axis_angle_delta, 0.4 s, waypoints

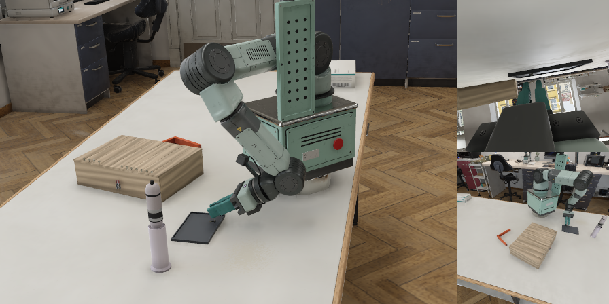R -82 322 38, 62 62 -47, -71 71 0, 13. Camera -1368 1002 772, 81 -46 -37, -51 -86 -5

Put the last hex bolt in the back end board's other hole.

position: -0.1 0.0 -1.4; rotation: 0.29 0.96 0.02 0.4
